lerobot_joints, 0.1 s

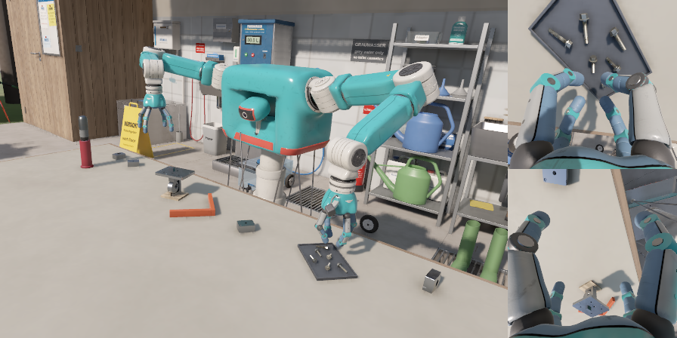R joints 87 72 -76 122 99 -84 -53, 394 -250 177, -1 1 -100, -51 86 1, 120, tips 0 -67 123, 67 0 124, 0 67 123, -67 0 123. L joints 61 102 -87 102 -80 58 -14, 352 563 51, 0 0 -100, 91 -42 0, 31, tips 0 23 123, 22 0 123, 0 -22 123, -22 0 123. Torso joints 385. Base. Camera 1041 986 470, -66 -69 -31, -73 68 6
{"right_j1.pos": 87.0, "right_j2.pos": 71.8, "right_j3.pos": -75.7, "right_j4.pos": 121.7, "right_j5.pos": 98.8, "right_j6.pos": -83.9, "right_j7.pos": -52.7, "right_grip.pos": 95, "right_thumb_x.pos": 0.0, "right_thumb_y.pos": -66.7, "right_thumb_z.pos": 123.2, "right_index_x.pos": 66.8, "right_index_y.pos": 0.0, "right_index_z.pos": 123.5, "right_middle_x.pos": 0.0, "right_middle_y.pos": 67.0, "right_middle_z.pos": 123.3, "right_ring_x.pos": -66.6, "right_ring_y.pos": 0.0, "right_ring_z.pos": 123.4, "left_j1.pos": 60.6, "left_j2.pos": 101.7, "left_j3.pos": -86.8, "left_j4.pos": 101.9, "left_j5.pos": -80.5, "left_j6.pos": 58.0, "left_j7.pos": -14.2, "left_grip.pos": 25, "left_thumb_x.pos": 0.0, "left_thumb_y.pos": 22.5, "left_thumb_z.pos": 123.4, "left_index_x.pos": 22.3, "left_index_y.pos": 0.0, "left_index_z.pos": 122.8, "left_middle_x.pos": 0.0, "left_middle_y.pos": -22.3, "left_middle_z.pos": 123.3, "left_ring_x.pos": -22.3, "left_ring_y.pos": 0.0, "left_ring_z.pos": 122.8, "t1.pos": 384.9, "forward.pos": 0.0, "left.pos": 0.0, "turn_left.pos": 0.0}

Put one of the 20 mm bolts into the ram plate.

{"right_j1.pos": 87.0, "right_j2.pos": 71.8, "right_j3.pos": -75.7, "right_j4.pos": 121.7, "right_j5.pos": 98.8, "right_j6.pos": -83.9, "right_j7.pos": -52.7, "right_grip.pos": 95, "right_thumb_x.pos": 0.0, "right_thumb_y.pos": -66.1, "right_thumb_z.pos": 123.1, "right_index_x.pos": 66.8, "right_index_y.pos": 0.0, "right_index_z.pos": 123.5, "right_middle_x.pos": 0.0, "right_middle_y.pos": 67.3, "right_middle_z.pos": 123.1, "right_ring_x.pos": -67.1, "right_ring_y.pos": 0.0, "right_ring_z.pos": 123.4, "left_j1.pos": 60.3, "left_j2.pos": 101.4, "left_j3.pos": -87.0, "left_j4.pos": 101.8, "left_j5.pos": -80.9, "left_j6.pos": 57.3, "left_j7.pos": -14.1, "left_grip.pos": 25, "left_thumb_x.pos": 0.0, "left_thumb_y.pos": 22.6, "left_thumb_z.pos": 123.4, "left_index_x.pos": 22.6, "left_index_y.pos": 0.0, "left_index_z.pos": 122.9, "left_middle_x.pos": 0.0, "left_middle_y.pos": -22.6, "left_middle_z.pos": 123.4, "left_ring_x.pos": -22.6, "left_ring_y.pos": 0.0, "left_ring_z.pos": 122.9, "t1.pos": 384.9, "forward.pos": 0.0, "left.pos": 0.0, "turn_left.pos": 0.0}
